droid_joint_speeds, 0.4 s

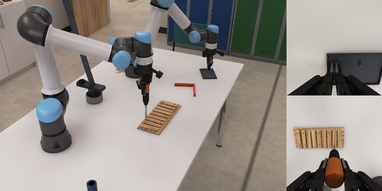R joints 30 -2 112 111 91 31, 390 -80 217, 3 0 -100, -2 -100 0, 32. L joints -46 20 119 139 90 162, 506 683 28, 0 0 -100, 45 -89 0, 2. Camera 1014 -1300 1013, -40 76 -52, 89 45 -2

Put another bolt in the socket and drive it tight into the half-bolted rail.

[0.00, 0.01, 0.00, 0.05, -0.06, 0.01, 0.83, 0.00, -0.03, -0.01, -0.04, 0.00, 0.00, 1.00]
